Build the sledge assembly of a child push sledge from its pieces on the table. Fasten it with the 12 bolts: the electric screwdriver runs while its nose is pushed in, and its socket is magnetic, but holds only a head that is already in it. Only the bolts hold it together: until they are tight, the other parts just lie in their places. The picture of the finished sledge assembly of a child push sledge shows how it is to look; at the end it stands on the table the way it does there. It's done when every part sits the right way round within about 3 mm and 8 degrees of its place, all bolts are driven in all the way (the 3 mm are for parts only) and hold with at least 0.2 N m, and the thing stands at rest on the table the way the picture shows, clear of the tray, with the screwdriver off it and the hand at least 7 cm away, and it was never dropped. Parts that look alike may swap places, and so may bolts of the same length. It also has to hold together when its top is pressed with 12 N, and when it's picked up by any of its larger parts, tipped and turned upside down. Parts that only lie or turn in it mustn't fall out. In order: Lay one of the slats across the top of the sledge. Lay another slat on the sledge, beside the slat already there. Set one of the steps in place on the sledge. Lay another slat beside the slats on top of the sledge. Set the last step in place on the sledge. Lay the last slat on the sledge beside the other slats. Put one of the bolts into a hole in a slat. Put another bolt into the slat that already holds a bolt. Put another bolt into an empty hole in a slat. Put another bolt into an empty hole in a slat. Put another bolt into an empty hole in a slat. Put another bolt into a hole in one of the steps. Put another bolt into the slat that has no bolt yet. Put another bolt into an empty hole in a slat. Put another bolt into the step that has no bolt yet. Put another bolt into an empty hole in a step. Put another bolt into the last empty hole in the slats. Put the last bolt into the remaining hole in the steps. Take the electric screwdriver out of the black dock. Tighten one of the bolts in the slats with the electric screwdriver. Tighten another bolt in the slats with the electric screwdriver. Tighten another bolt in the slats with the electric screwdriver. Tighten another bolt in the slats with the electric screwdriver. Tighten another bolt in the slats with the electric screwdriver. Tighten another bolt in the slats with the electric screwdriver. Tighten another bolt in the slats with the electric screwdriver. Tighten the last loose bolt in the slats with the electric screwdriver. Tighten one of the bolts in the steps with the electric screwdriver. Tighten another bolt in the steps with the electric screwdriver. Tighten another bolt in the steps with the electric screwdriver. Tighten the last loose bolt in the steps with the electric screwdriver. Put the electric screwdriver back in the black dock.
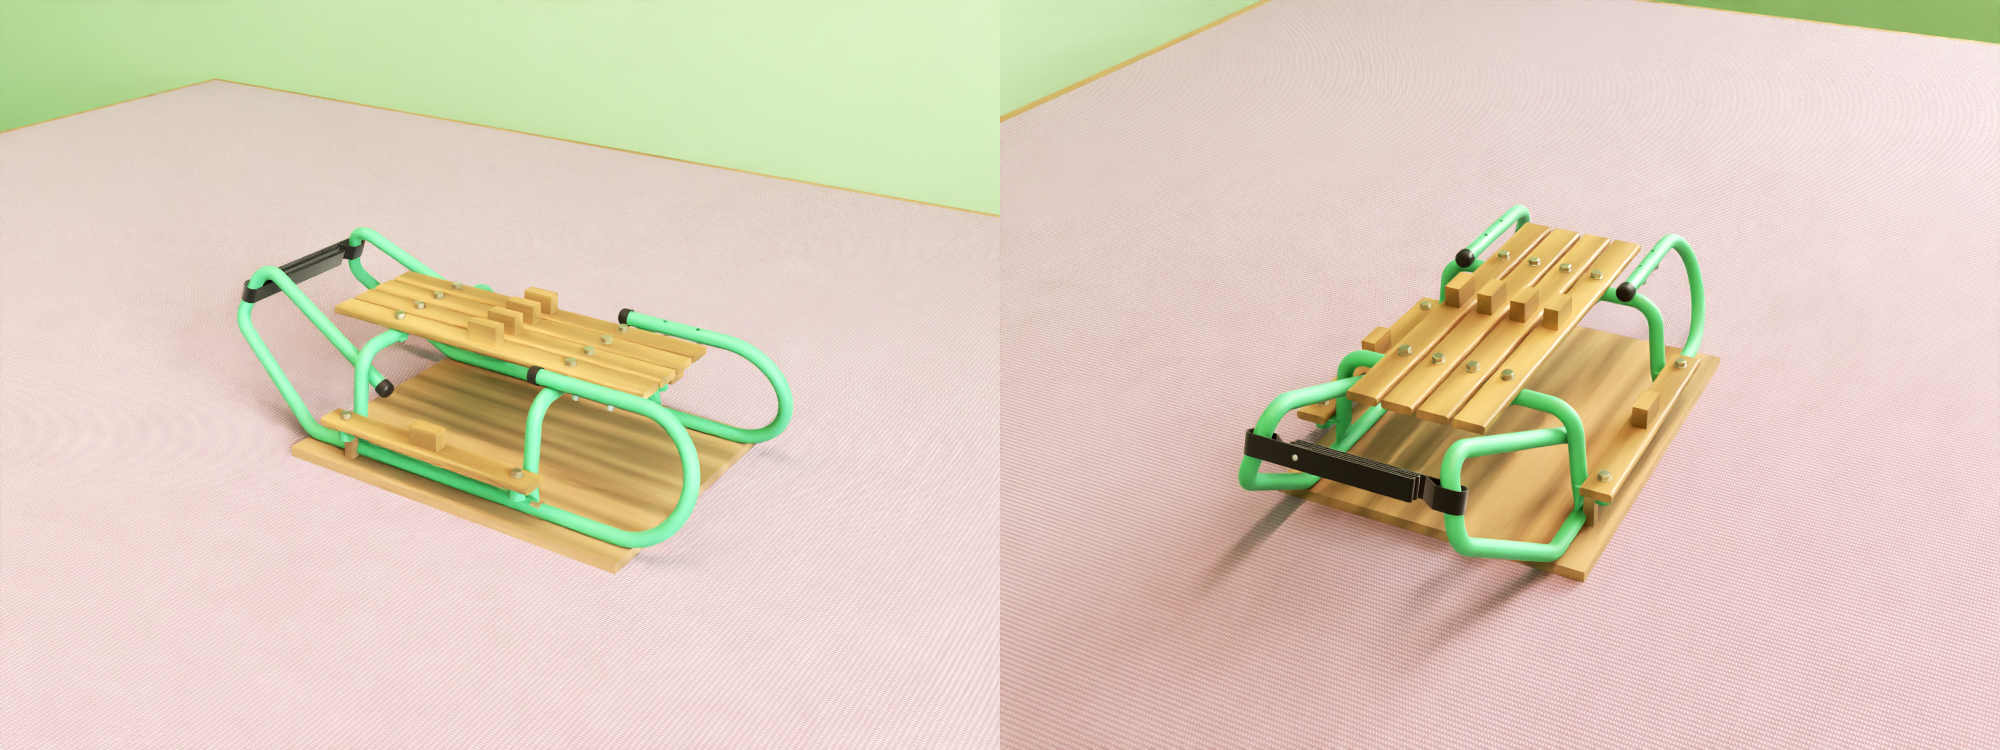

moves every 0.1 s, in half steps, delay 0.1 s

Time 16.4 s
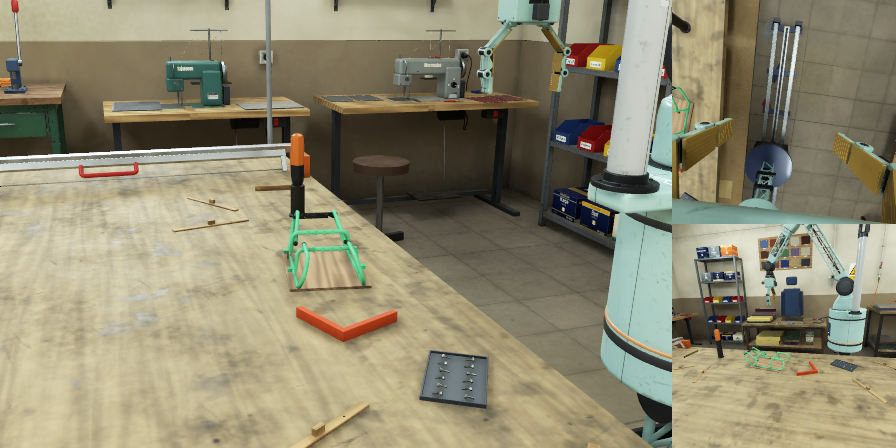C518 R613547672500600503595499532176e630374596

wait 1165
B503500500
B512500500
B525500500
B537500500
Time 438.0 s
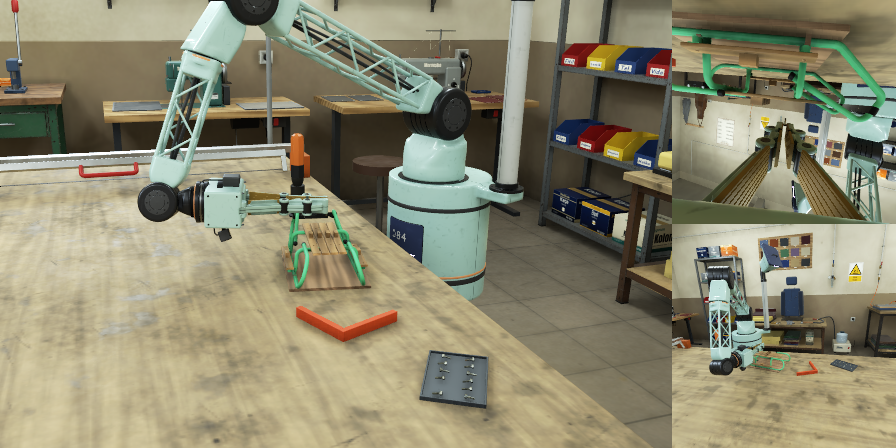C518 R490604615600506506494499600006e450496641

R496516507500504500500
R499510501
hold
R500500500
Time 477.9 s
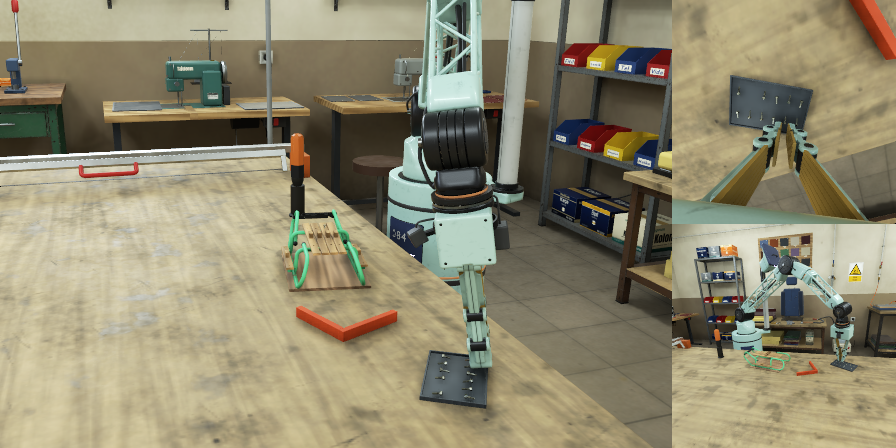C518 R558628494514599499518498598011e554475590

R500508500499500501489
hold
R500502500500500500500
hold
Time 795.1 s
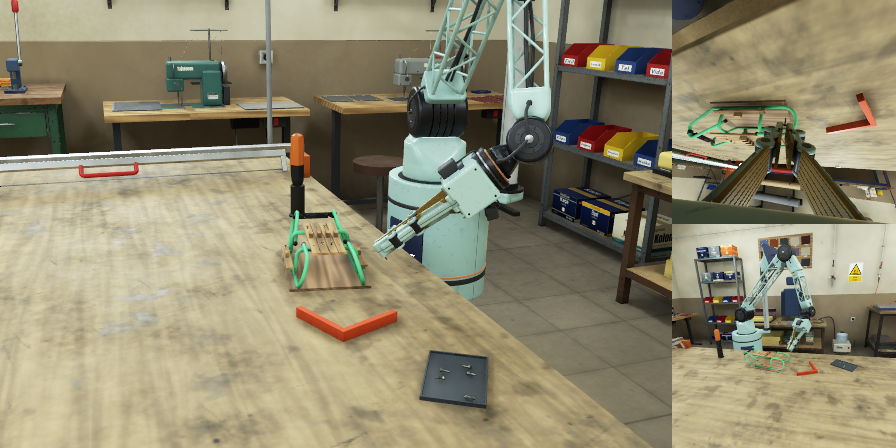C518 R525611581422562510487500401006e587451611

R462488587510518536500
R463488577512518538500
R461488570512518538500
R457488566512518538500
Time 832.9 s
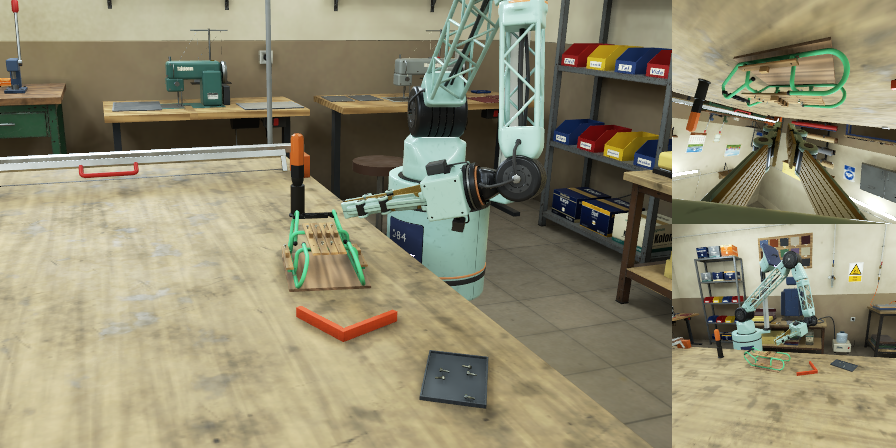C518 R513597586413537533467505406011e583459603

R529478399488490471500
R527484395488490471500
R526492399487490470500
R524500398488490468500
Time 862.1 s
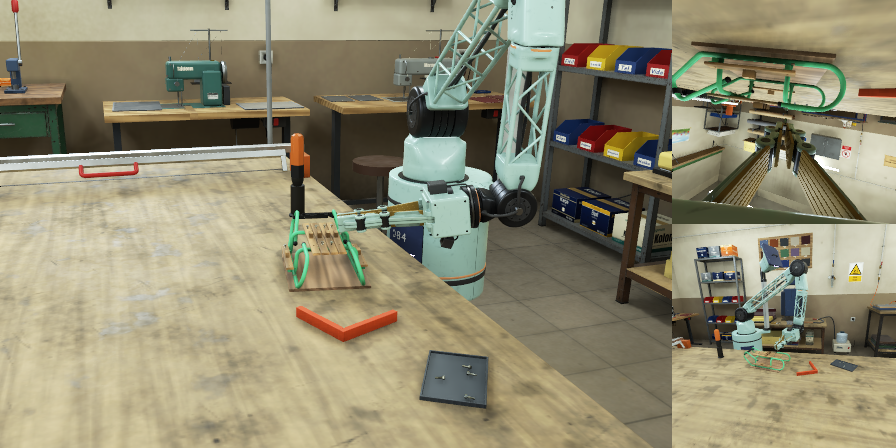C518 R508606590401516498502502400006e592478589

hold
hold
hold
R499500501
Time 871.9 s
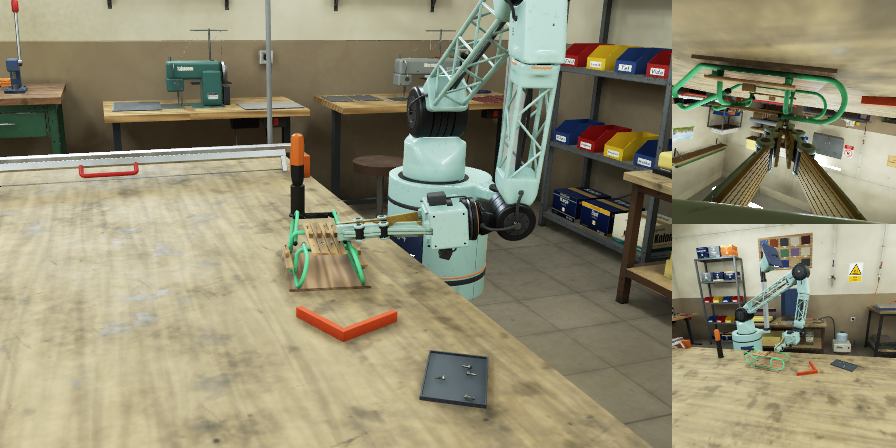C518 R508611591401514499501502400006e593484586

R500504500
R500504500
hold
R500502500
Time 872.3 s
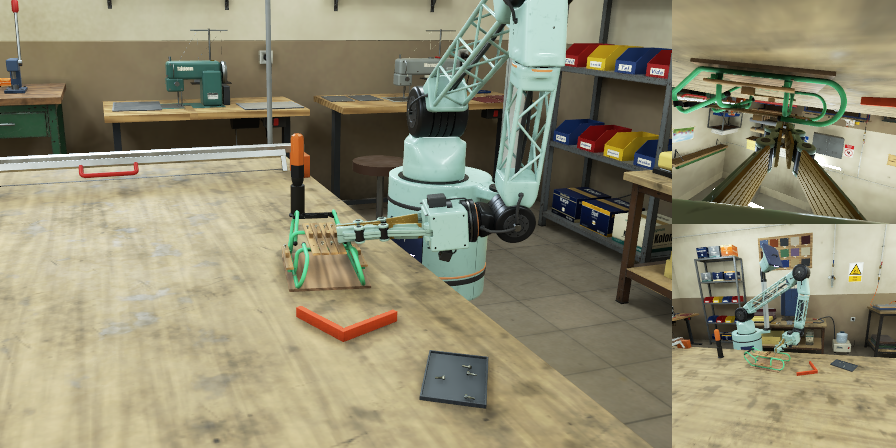C518 R508612591401514499501501400006e593485585

R500504500500500497500
R500504500500500494500
R500504500
R500504500501500496500
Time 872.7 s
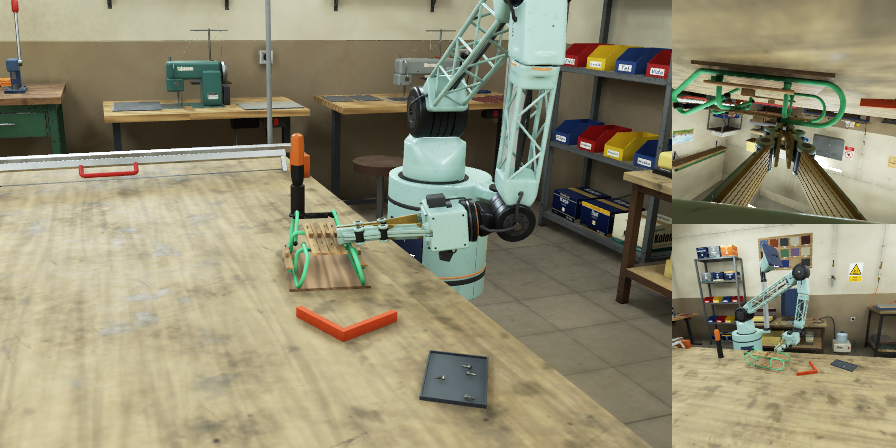C518 R508612591401517499501501400006e592483586

R500504500
R499504501500500500500
hold
hold
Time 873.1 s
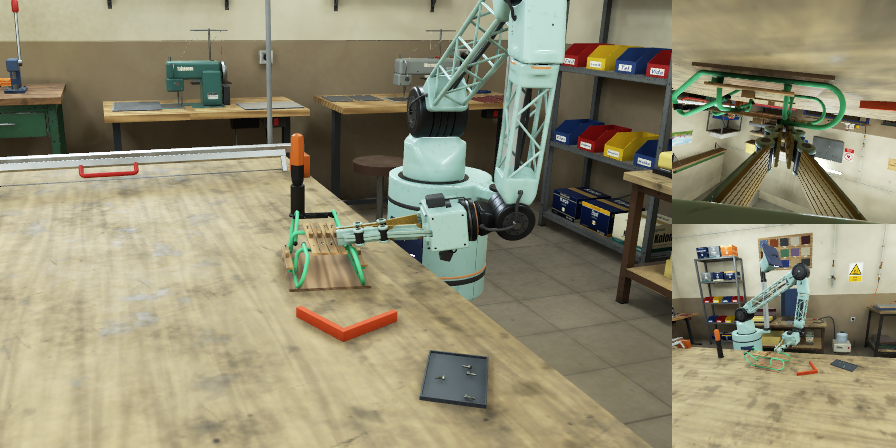C518 R508613591401517499502502400006e593484586

hold
hold
hold
hold
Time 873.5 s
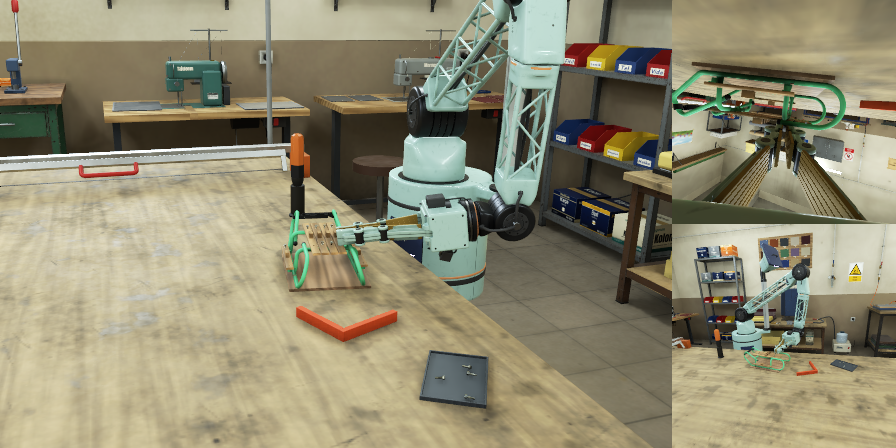C518 R508613591401517499501502400006e592484586

hold
hold
hold
hold
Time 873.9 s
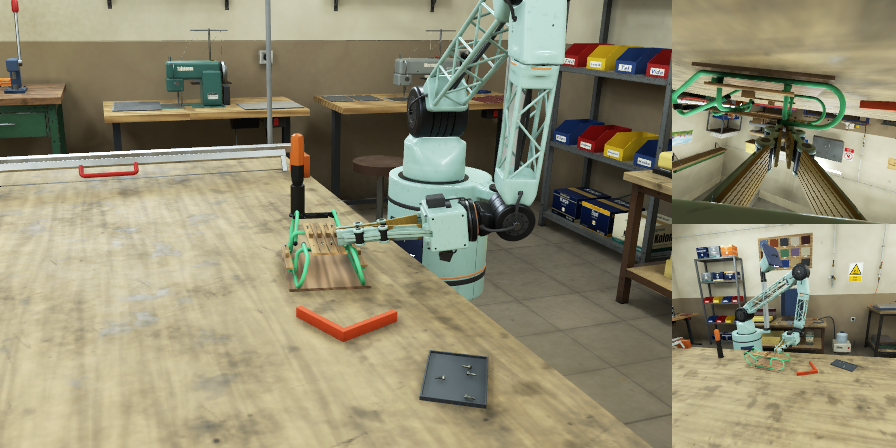C518 R508613591401517499501502400006e592484586

hold
hold
hold
hold
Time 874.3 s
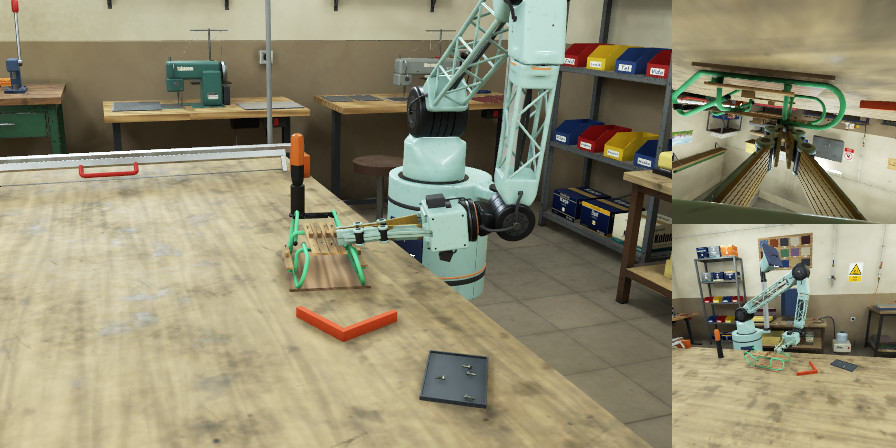C518 R508613591401517499501502400006e592484586

hold
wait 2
R500502500500500500514
R500502500500500500505
hold
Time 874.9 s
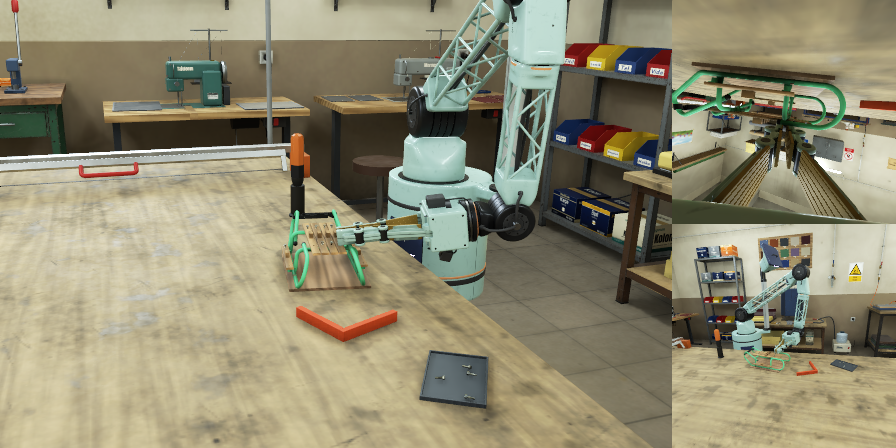C518 R508613591401517499502502400013e593484586

hold
hold
hold
hold
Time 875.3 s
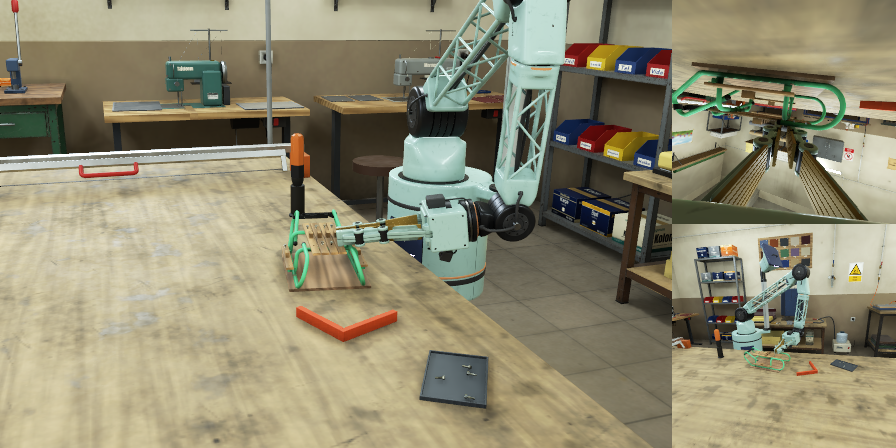C518 R508613591401517499501502400011e592484586

hold
hold
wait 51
R499498499
R500494500
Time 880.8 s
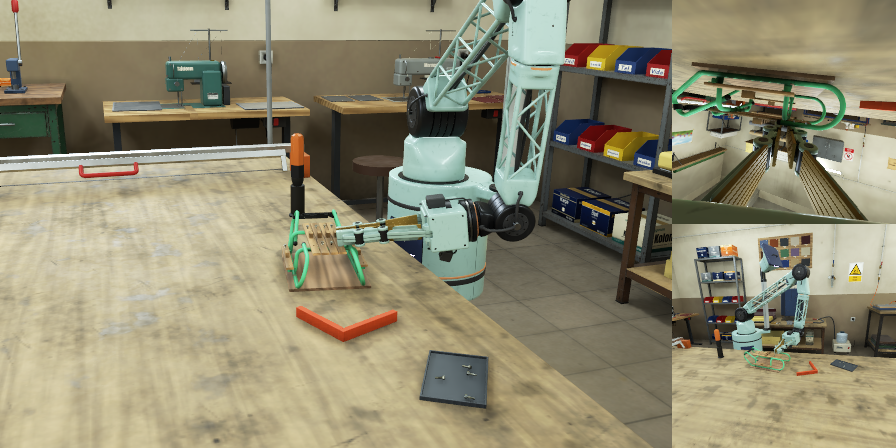C518 R508613591401517499501502400011e592484586

R499486501
R500476500
R504468490500500494500
R515466462501498484500
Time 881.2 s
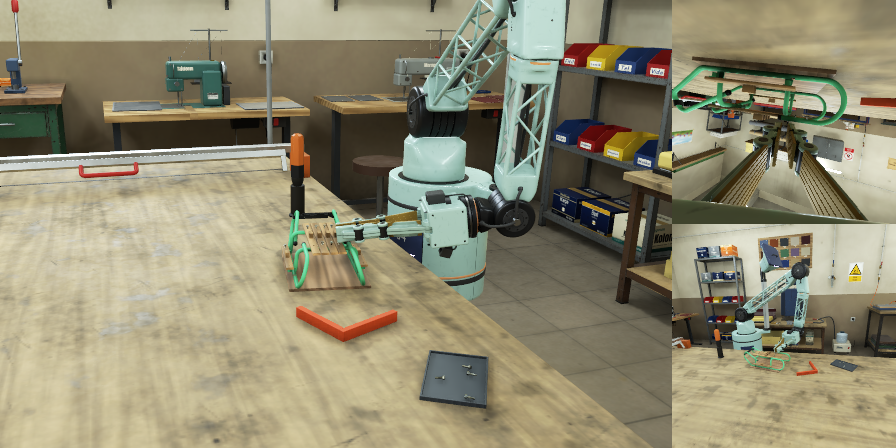C518 R508609590402518499501502400011e592477590

R524474438500498476500
R531494420501498469500
R536512409499498465500
R537520404499498462500
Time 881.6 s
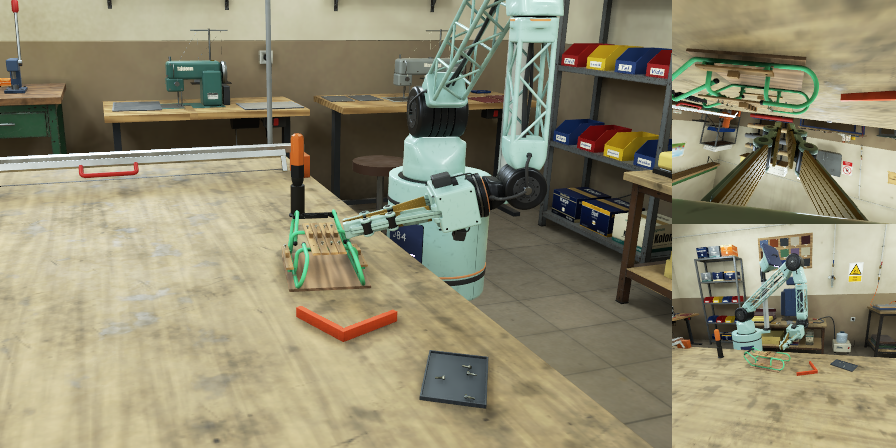C518 R514606577407535499502502400011e589462601

R539524403499496462500
R537520404498494460500
R539520406499494459500
R537516404498494458500
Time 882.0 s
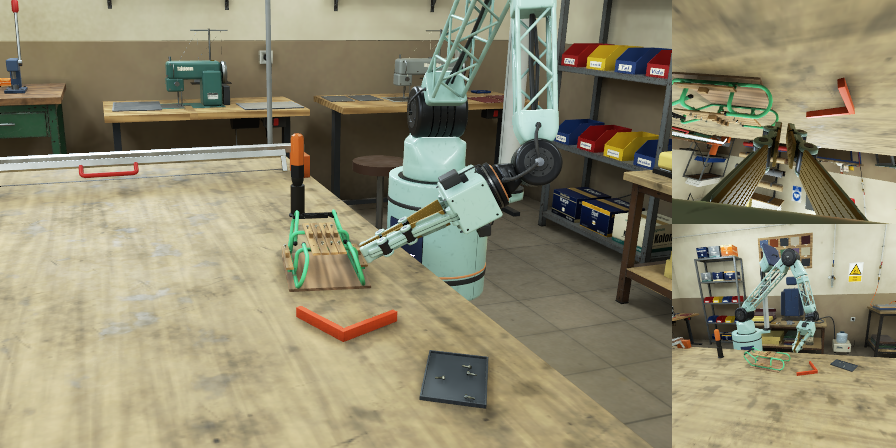C518 R521610559417556500502503400011e586457605

R539516403496494459500
R537518404498494460500
R537520404499494459500
R536520406498494458500
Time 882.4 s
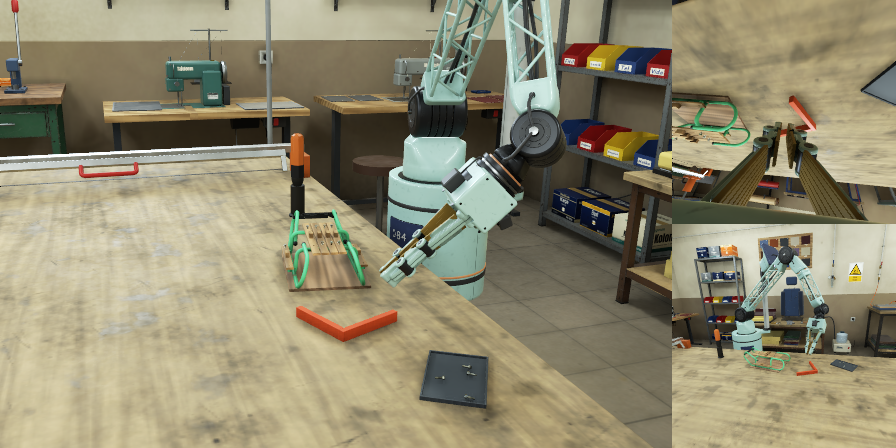C518 R529613538435576500504503400011e580455607

R535518407496494459500
R537520407498496460500
R537522407498496460500
R536522406496496459500
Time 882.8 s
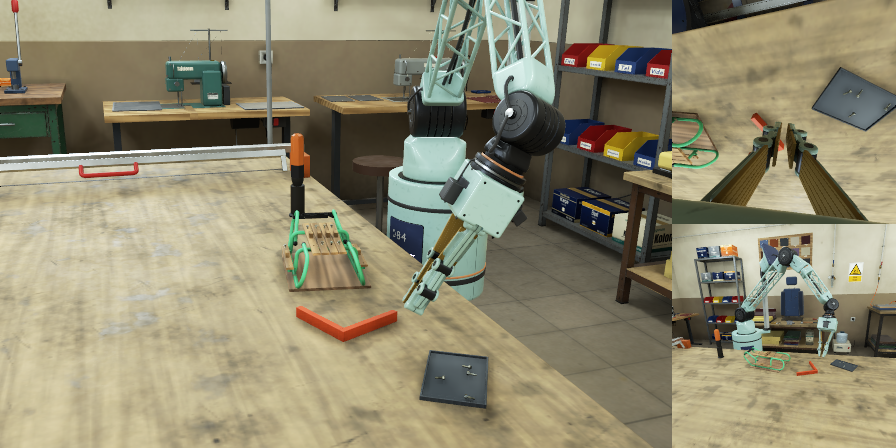C518 R539618516462592500506503400011e571461600

R535520407496496459500
R536520414498496463500
R533522425498496466500
R525522439497498470500
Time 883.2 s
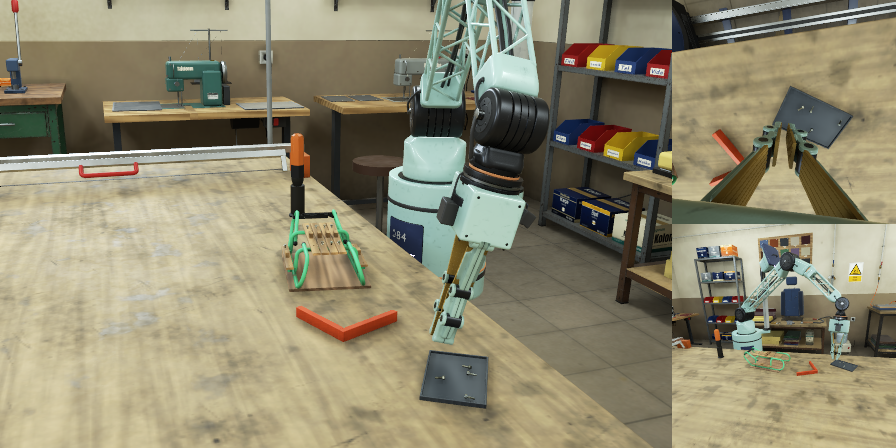C518 R547622497487599501509502400011e564472592

R515522457496498478500
R509520475496500486500
R504516490
hold
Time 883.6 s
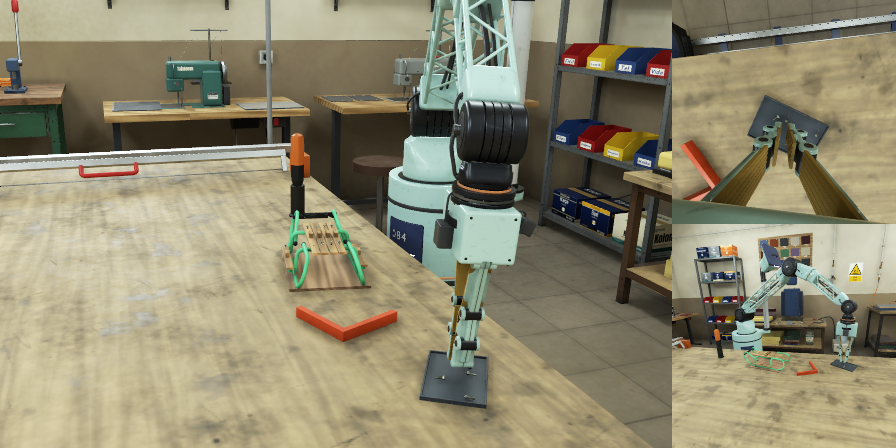C518 R550625488499600501509501400011e561478588

R501504501
hold
hold
hold
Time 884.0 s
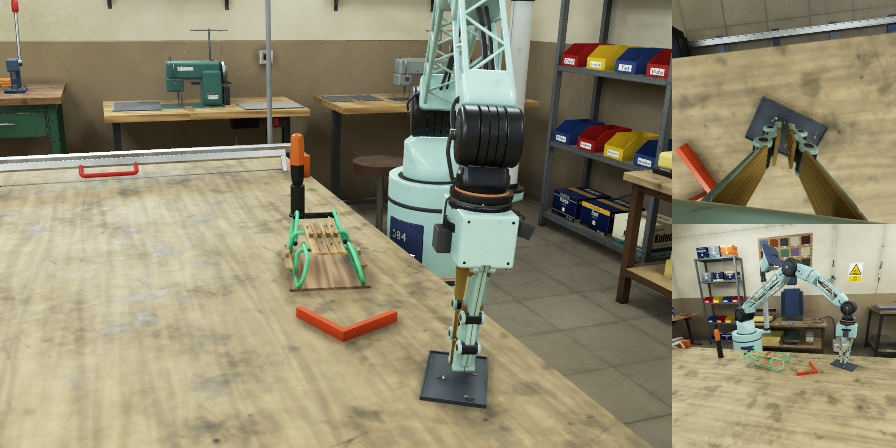C518 R550626488500600500509500400011e560478588

hold
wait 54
R499502499500496500500
R500506497500492500500
R500510497500492500500
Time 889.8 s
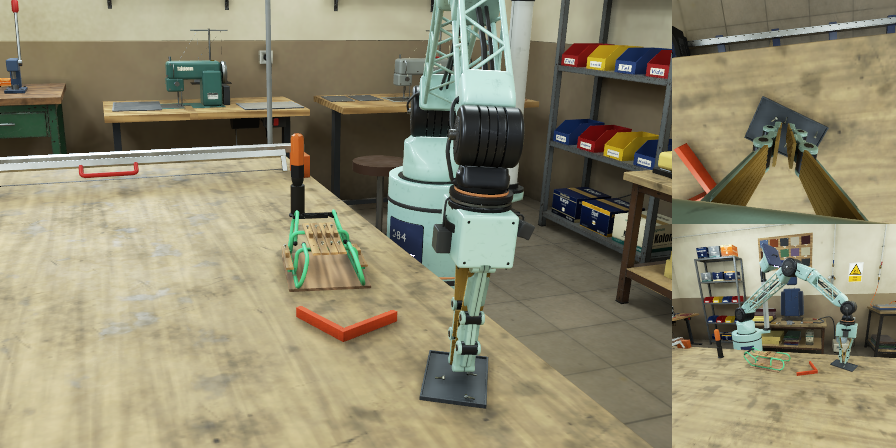C518 R550626488500600500511500401011e560478588

R500512500
R500510500
hold
R500502497
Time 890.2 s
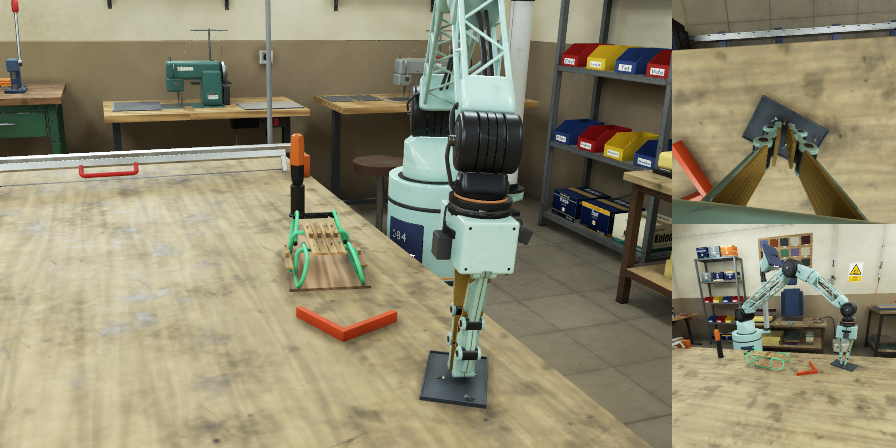C518 R550629488500600500514500401011e560479587

R500500494
R500500492
R500500492
R500500492
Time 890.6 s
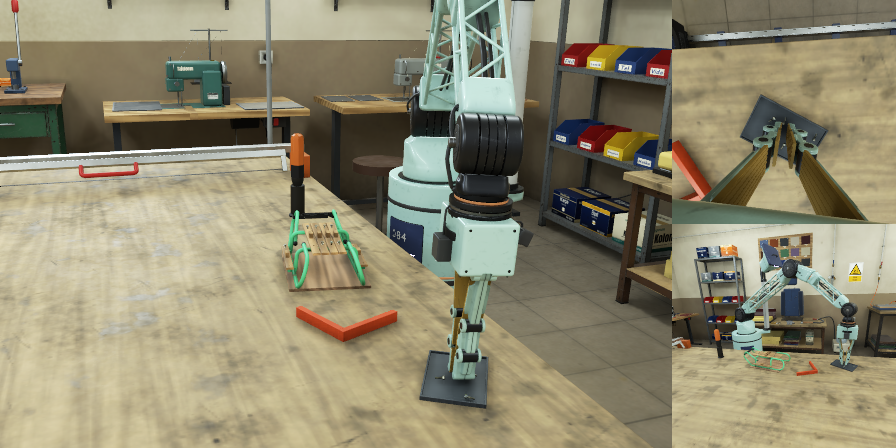C518 R550629487500600500514500401011e560481586

R500500494
R500500494
R500500494
hold
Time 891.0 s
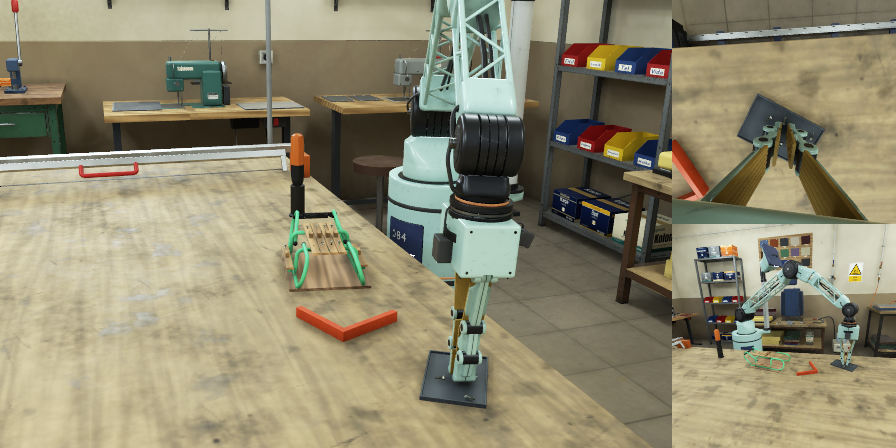C518 R550629485500600500514500401011e560482585

hold
hold
R500500503
hold
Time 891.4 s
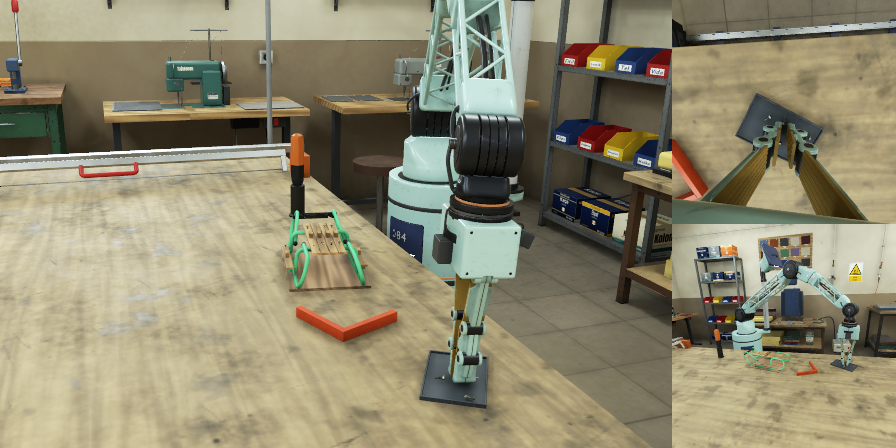C518 R550629485500600500514500401011e560482586

R500500503
hold
hold
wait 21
R500500500501506499500
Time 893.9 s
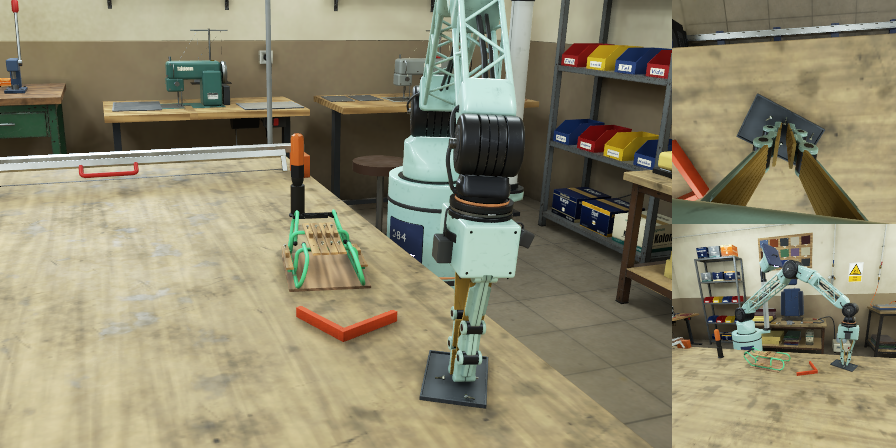C518 R550629486500600500514500401011e560481586

R501500501501510499500
R500500503500514500500
R501500501500514500500
R501504501500510500500
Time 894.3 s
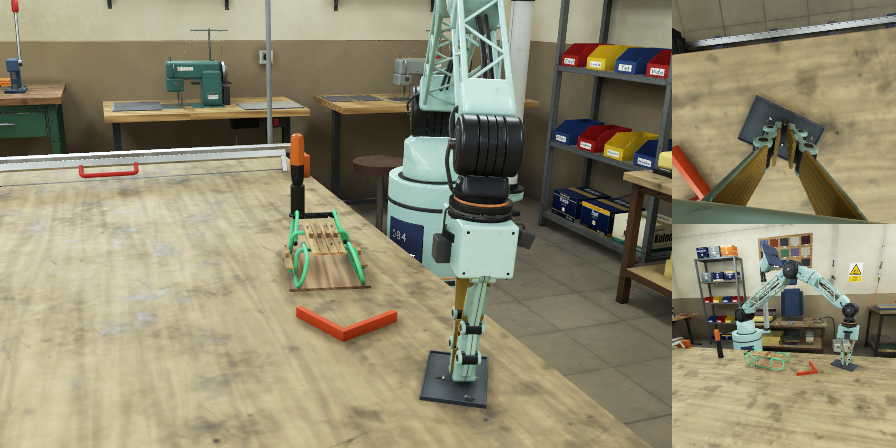C518 R550629486500600500506500400011e560481586

R500510500500504500489
hold
R500504500
hold
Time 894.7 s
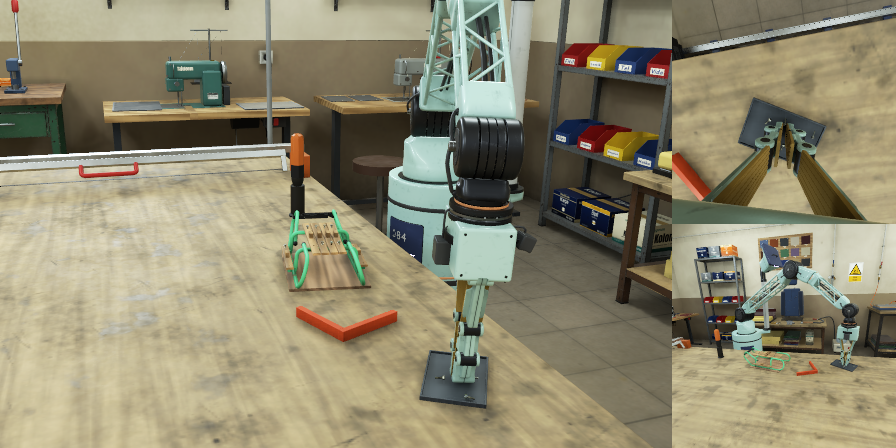C518 R550630486500600500503500400006e560482585

hold
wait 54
R500500500
R499488504
R499472510499502501500
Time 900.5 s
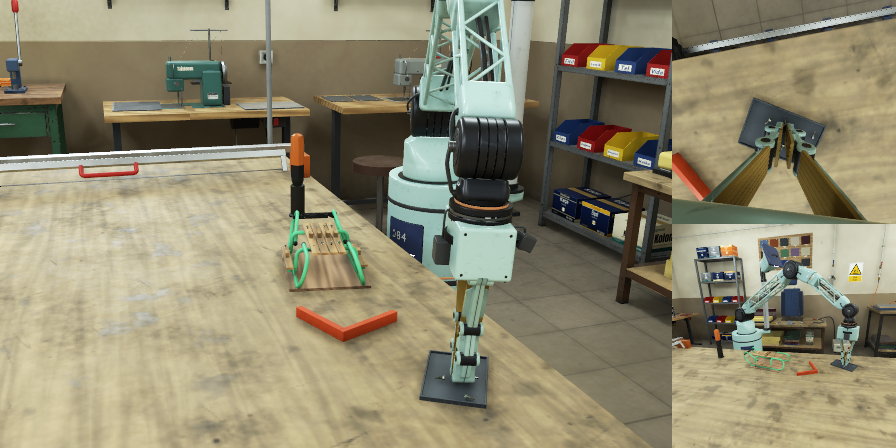C518 R550629486500600500503500400006e560481586

R498456533499504507500
R493456558501504514500
R489470587503506521500
R486486603504506525500
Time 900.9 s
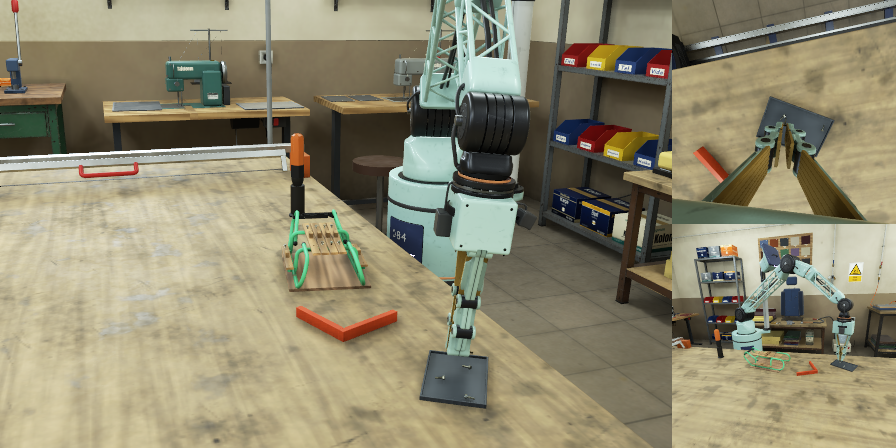C518 R549621498492600499499499400006e563468595

R485496610506508527500
R488496610506508527500
R489496608507508528500
R486494611507510528500
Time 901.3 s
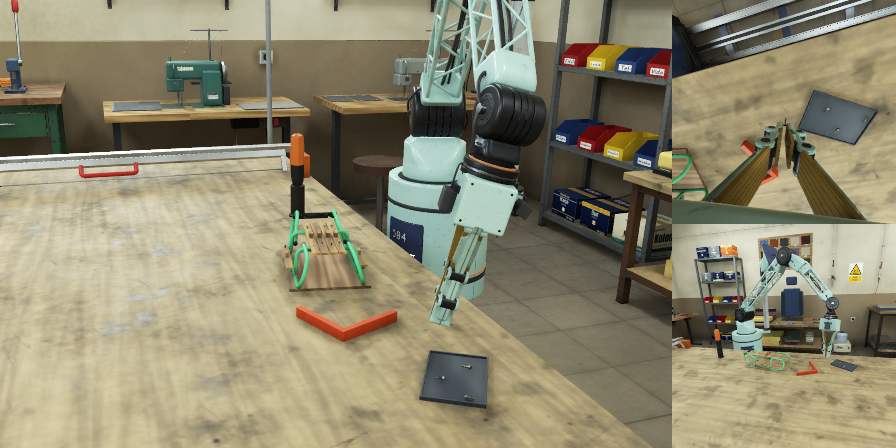C518 R546620522474597499495498400006e570456605

R485494610509510526500
R482494607510510528500
R482496607509510529500
R482498607510510531500
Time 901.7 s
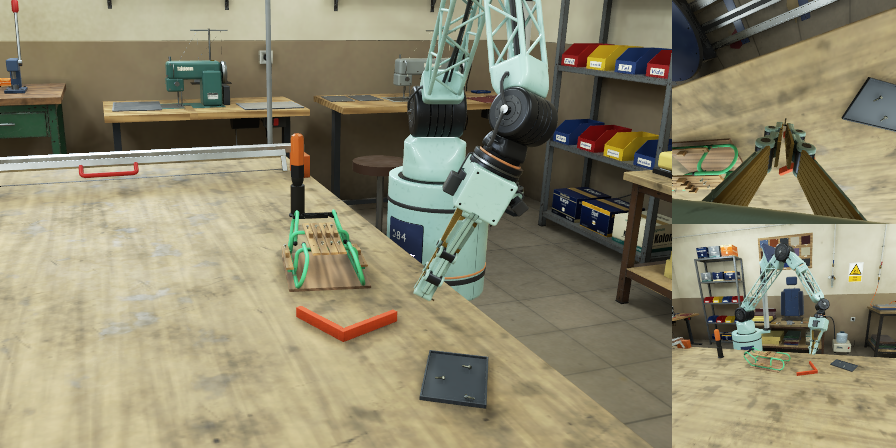C518 R542619545456590504489499401006e577449612

R480498609510510531500
R476498610510512533500
R475498609510512533500
R473496608512514535500
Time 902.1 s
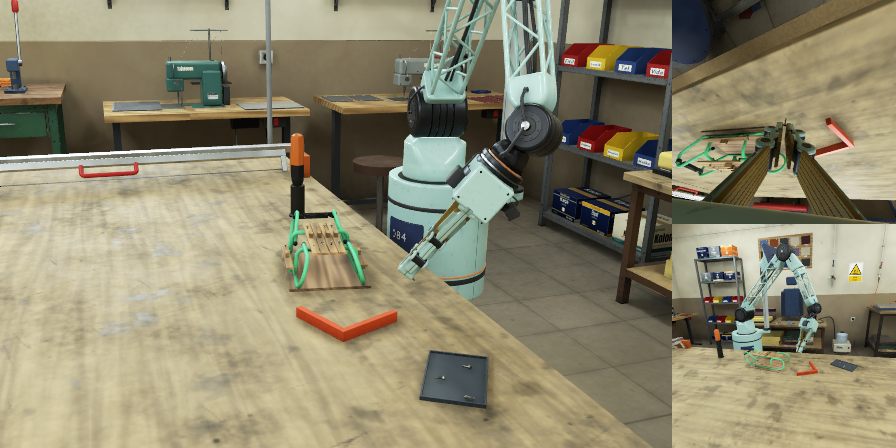C518 R537618569438578510483499401006e584449613

R470494605513514536500
R466492601513514539500
R464494594513514539500
R461496586513514539500
